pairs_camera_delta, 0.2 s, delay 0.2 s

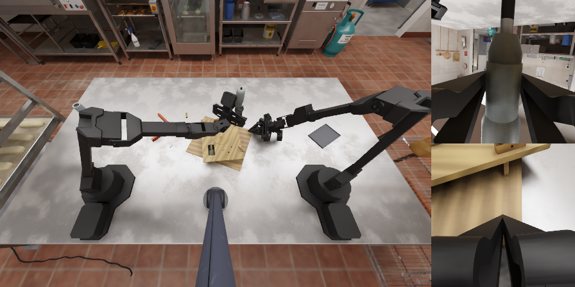R 186 -67 770, -72 17 67, 25 -84 49, 0. L 106 -171 651, 56 -59 58, -82 -48 31, 29. Head 0 60. Camera 1412, 0 -50 -87

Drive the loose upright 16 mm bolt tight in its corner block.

L: position x=+0 y=+0 z=+0 rotation rx=+0.2 ry=-0.1 rz=+0.2 grip=-10
